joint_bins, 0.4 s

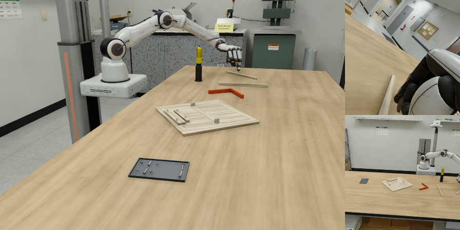R joints -49 60 53 -94 95 77, 718 406 806, 30 -34 -89, 73 -52 45, 0, tips 30 62 114, 25 67 177, 9 61 105, -14 57 94, -31 55 84. Torso joints 380. Base. Camera 859 -1474 1167, -28 90 -34, 96 29 -1

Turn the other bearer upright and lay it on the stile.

126 135 128 109 133 153 1 128 128 128 128 128 128 128 128 128 128 128 128 128 128 128 128 128 128 128
